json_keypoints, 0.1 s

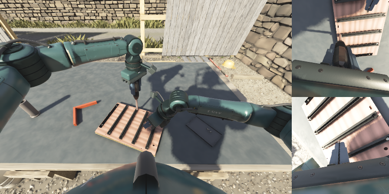R 394 -3 66, 8 52 -85, 77 -58 -28, 2. L 525 50 169, -1 0 -100, -77 64 1, 30. Base. Head 0 43. Camera 112 0 509, 73 0 -68, 0 -100 0
{"right": {"points": [383.7, -65.6, 168.6, 385.6, 2.8, 69.4, 402.1, -9.7, 63.4]}, "left": {"points": [526.1, 49.2, 289.0, 506.2, 65.4, 169.2, 544.4, 33.6, 168.8]}, "base": [0.0, 0.0, 0.000], "head": [0.002, 0.749]}

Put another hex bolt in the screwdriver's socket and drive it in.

{"right": {"points": [399.2, -81.9, 162.3, 401.6, -5.9, 69.0, 419.8, -13.6, 65.3]}, "left": {"points": [525.9, 50.8, 284.0, 517.6, 57.0, 164.0, 533.0, 44.2, 164.0]}, "head": [0.000, 0.749]}
